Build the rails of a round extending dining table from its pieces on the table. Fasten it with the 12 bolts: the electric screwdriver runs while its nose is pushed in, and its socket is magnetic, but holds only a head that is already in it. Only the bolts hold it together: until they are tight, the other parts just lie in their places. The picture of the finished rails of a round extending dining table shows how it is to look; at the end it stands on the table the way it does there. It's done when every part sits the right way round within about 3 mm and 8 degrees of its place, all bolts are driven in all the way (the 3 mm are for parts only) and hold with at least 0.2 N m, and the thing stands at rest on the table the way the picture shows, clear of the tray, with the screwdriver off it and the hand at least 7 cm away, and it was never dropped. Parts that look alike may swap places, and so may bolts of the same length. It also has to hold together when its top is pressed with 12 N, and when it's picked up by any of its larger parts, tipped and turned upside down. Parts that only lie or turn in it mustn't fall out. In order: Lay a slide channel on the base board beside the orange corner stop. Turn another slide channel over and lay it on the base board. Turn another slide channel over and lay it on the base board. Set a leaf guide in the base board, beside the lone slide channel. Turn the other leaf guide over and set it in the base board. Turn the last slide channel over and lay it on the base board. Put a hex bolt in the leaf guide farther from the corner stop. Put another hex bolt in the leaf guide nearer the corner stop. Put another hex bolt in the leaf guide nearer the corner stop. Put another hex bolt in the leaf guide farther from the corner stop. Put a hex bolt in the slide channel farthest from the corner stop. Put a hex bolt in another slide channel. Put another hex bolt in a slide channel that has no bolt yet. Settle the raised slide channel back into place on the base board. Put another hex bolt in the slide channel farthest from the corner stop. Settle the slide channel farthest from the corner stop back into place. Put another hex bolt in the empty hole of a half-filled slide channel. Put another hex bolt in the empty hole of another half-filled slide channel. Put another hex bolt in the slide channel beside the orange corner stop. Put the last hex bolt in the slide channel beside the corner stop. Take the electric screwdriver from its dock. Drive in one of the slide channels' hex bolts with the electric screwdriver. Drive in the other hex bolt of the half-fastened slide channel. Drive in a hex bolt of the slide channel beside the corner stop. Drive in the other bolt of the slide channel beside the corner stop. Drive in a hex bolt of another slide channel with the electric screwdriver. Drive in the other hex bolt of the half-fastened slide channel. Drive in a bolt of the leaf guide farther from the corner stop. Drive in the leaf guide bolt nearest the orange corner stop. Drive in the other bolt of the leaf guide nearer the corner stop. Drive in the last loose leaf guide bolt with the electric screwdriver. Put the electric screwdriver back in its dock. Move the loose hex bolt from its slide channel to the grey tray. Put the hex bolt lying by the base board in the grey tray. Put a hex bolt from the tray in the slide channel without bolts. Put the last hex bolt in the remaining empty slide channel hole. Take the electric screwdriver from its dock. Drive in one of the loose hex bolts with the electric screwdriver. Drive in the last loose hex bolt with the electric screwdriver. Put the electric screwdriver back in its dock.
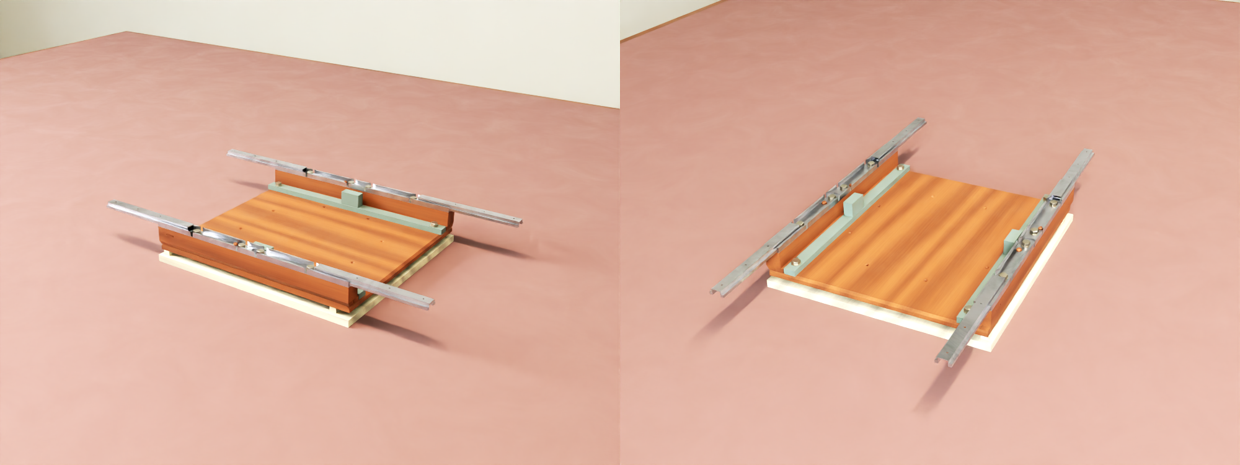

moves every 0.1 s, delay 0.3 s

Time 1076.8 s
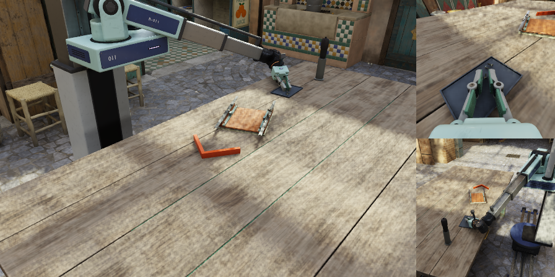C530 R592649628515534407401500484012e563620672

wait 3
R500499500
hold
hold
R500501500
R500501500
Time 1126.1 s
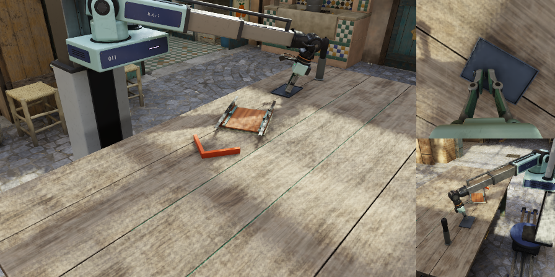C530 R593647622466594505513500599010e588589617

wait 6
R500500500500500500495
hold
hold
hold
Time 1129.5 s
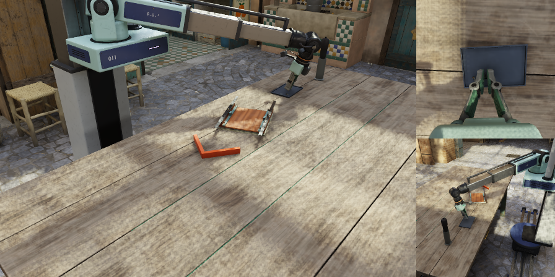C530 R593645623474594522565500576006e584587609

R500500501501520499500
R500500501501518500500
R501501500500515500500
R500504500500511500500
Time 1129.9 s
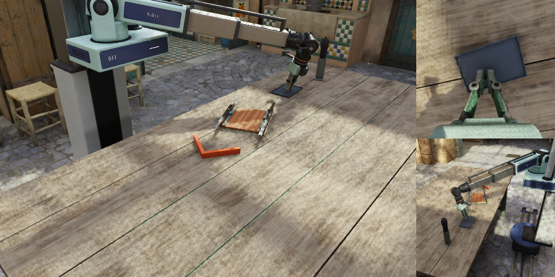C530 R593645624481594528583500556006e580587607

R500507500500507500500
R500509500500504500500
R500508500
hold
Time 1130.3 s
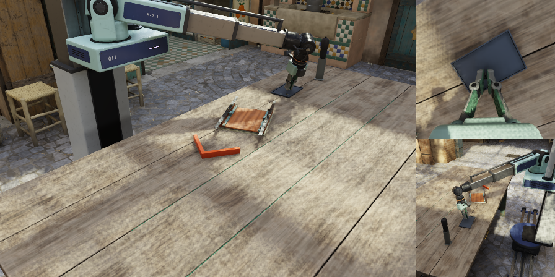C530 R593645624486594531592500540006e577587605

R500503500500500500506
R500501500
hold
hold
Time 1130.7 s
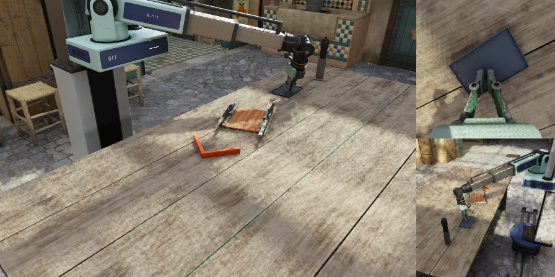C530 R593648624487594532593500537006e577589605

hold
hold
hold
hold
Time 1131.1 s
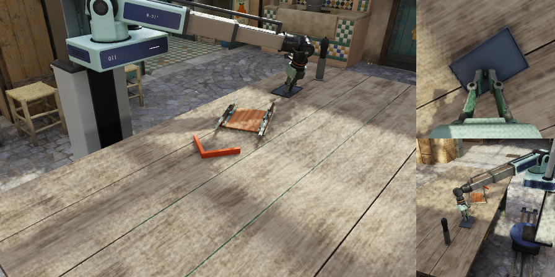C530 R593648624487594532593500537012e577589605

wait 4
R500498500502500501500
R501495500505500502500
R501494499510500504500
R501496498514500506500
R500498498518500507500
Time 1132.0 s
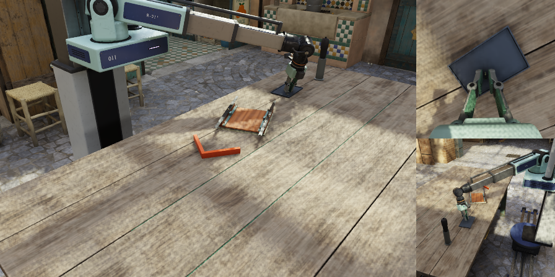C530 R593648624487594532593500537012e577589605

R501499497520500508500
R501499497521500508500
R501499497521500508500
R501499497521500508500
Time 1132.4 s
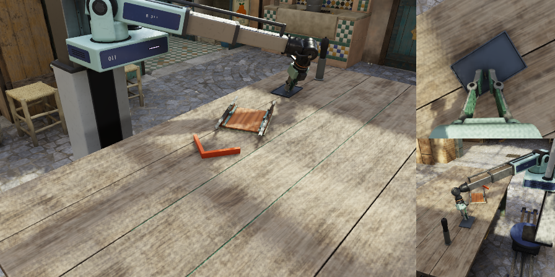C530 R594647624482588544593500537012e580591598

R501499498521500509500
R501499497521500509500
R502499497521500509500
R502499497520500508500
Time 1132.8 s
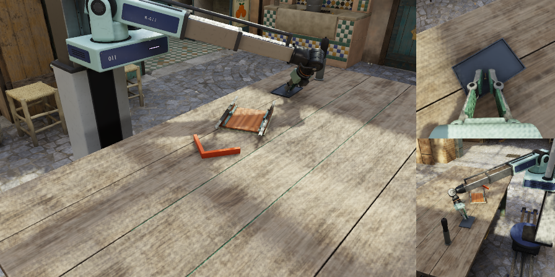C530 R594646623474571566593500537012e586601586

R501499497518500507500
R501499498515500506500
R500498498513500505500
R500499498510500504500
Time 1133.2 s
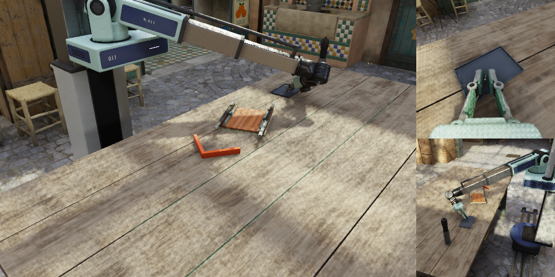C530 R594646622469553579593500537012e589608579

R500500498507500503500
R501500499504500502500
hold
hold
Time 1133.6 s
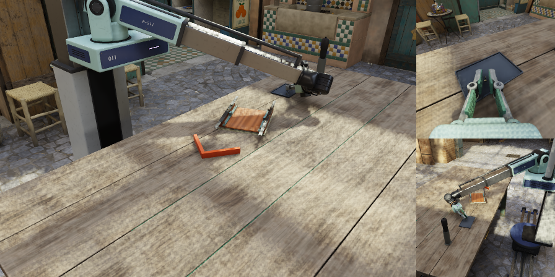C530 R595645621466538586593500537012e591616575

hold
hold
hold
hold
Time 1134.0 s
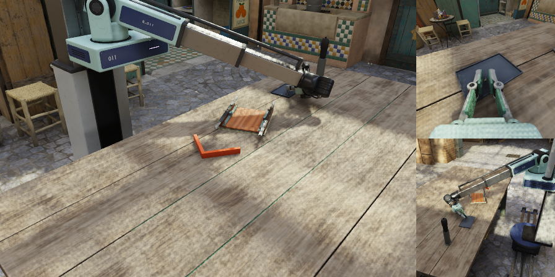C530 R595645621465535587593500537012e592618574

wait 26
R499500500500499500500
R499501500500498500500
R499502501501497500500
R500503501501496500500
R500504501500496500500
R500504500500496500500
R500506500500497500500
R500507500
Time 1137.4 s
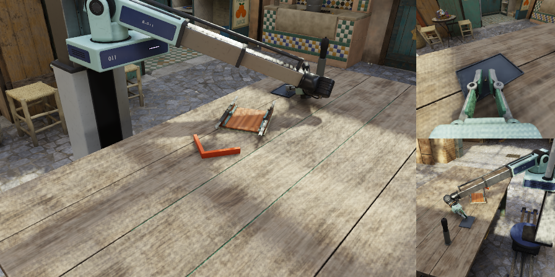C530 R595646621463534586592500539012e593618575

R500507500
hold
hold
hold
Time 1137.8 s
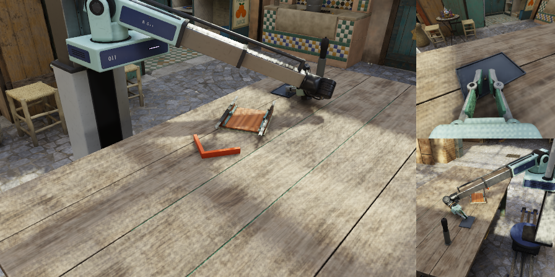C530 R595648621460534585590500543012e595620575

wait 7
R500501500500500500494
hold
hold
hold
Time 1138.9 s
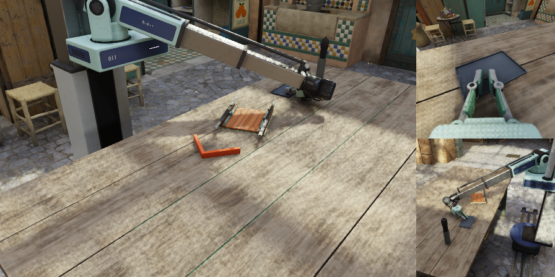C530 R595649621460534585590500543012e595621575

R500499499
hold
hold
R500501500
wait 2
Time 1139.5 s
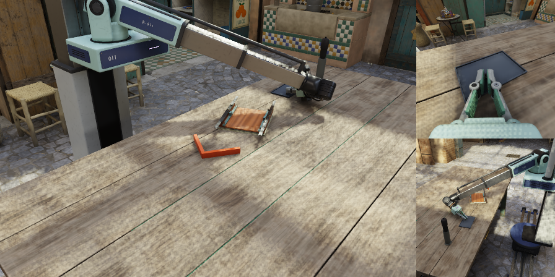C530 R595648621460534585590500543006e595621575

hold
R500500501
R500493500
R499483500
R495468496498501499500
R489456490495503498500
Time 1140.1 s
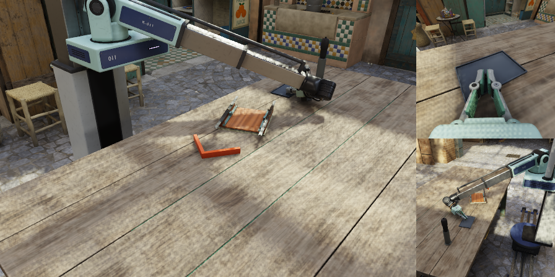C530 R595649621460534585590500543006e595621575

R479456480491506496500
R469465470487509495500
R462479463484511494500
R458491459483512494500
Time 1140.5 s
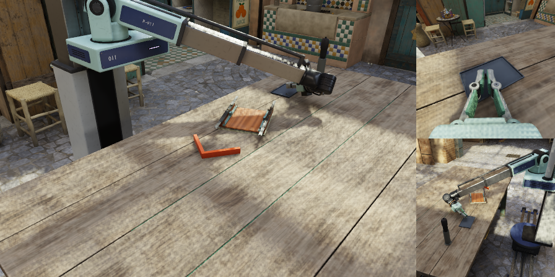C530 R593641620461536585591500542006e593612575

R457497458482512494500
R456501457481512495500
R455501457480512495500
R455501457480512496500
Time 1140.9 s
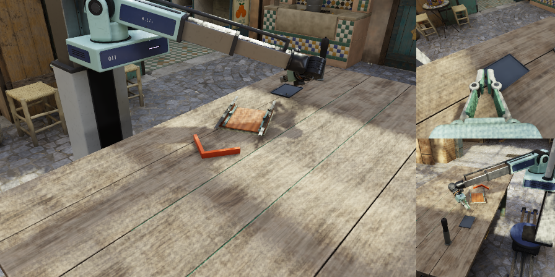C530 R580631607475554580595500530006e569594565

R455501458480512497500
R455501457480512498500
R455502457480512498500
R455501457480512499500
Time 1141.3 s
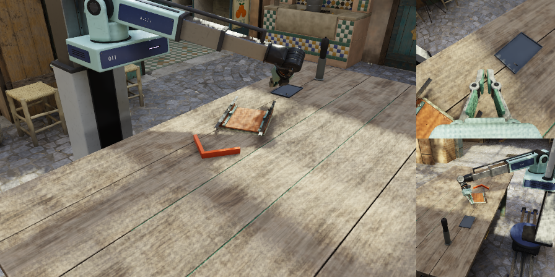C530 R568632595487569571598500518006e552587561

R456501457480512499500
R456500457480512500500
R456500458480512501500
R455500457480512502500
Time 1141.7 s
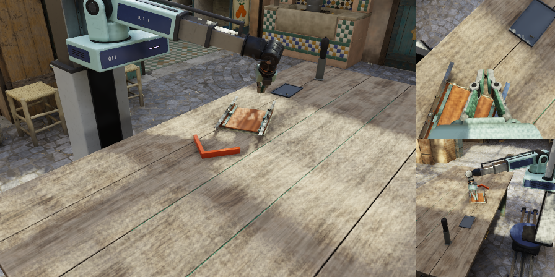C530 R553632581498584555600500504006e531580557

R455501457480512503500
R455501457480512503500
R457501459481512504500
R461500463483511504500
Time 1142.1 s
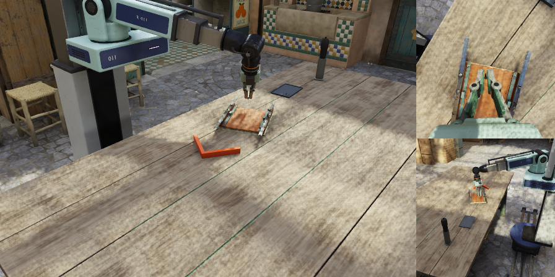C530 R538632567503594535599500490006e514574556

R466500468485510504500
R472501473488508504500
R478502479490506503500
R485503485493504502500
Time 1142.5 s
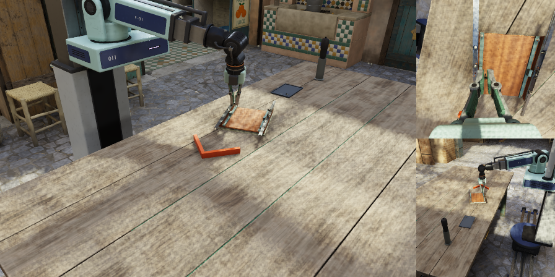C530 R524632553503599514597500476006e500571555

R491503491
R495502496498501501500
hold
hold
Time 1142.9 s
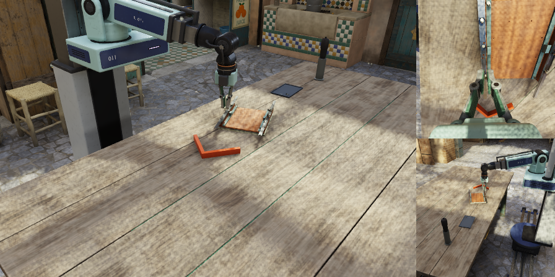C530 R516633545500600502595500468006e494571555

hold
hold
hold
hold
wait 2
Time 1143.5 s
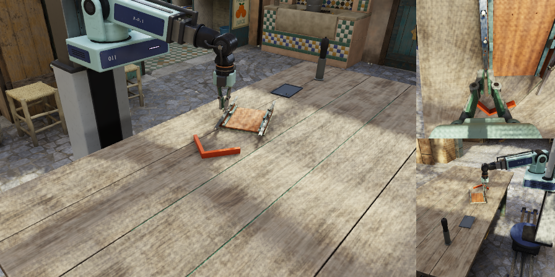C530 R514633544500600500595500468006e493572555

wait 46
R501502500
R501507500
R501511500
R501512500
R500509500
R500505500
hold
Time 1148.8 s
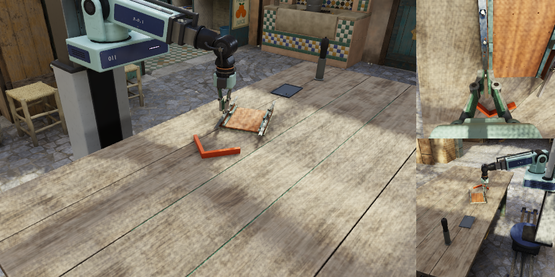C530 R515636544499600500595501468006e493573555

hold
hold
hold
hold
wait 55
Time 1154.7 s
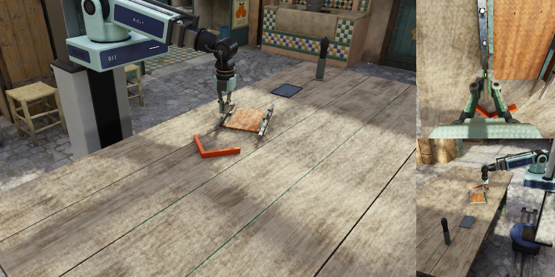C530 R515637544500600500595500467006e493575555

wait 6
R500501500
R500502500
hold
R500502500
R500502500
hold
hold
hold
